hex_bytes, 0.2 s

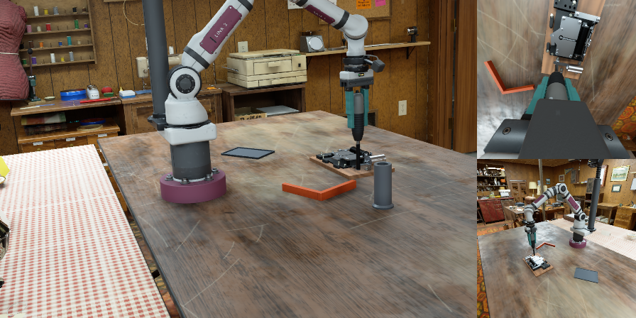R 297 307 1508, 0 100 -1, 91 0 42, 32. Camera 450, -2 25 97, 100 7 0

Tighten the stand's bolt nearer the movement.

800800800800800800FEE
